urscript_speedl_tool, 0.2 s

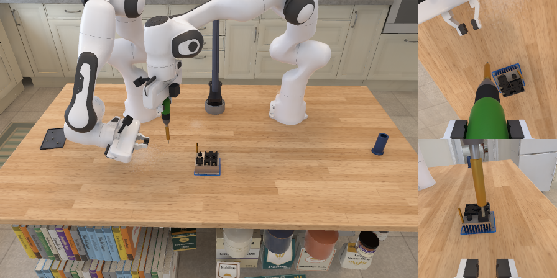R -237 745 955, 98 19 -3, -4 8 -100, 16. L -151 583 958, 0 100 0, 39 0 92, 35. Camera 894, 0 61 79, 100 0 0

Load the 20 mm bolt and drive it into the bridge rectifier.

speedl(in_tool([-0.064, -0.003, -0.184, -0.09, -0.48, 0.78]), a=5) # right
rq_move(221) # right
speedl(in_tool([-0.164, 0.083, 0.098, 0.00, 0.00, 0.00]), a=5) # left
rq_move(255) # left
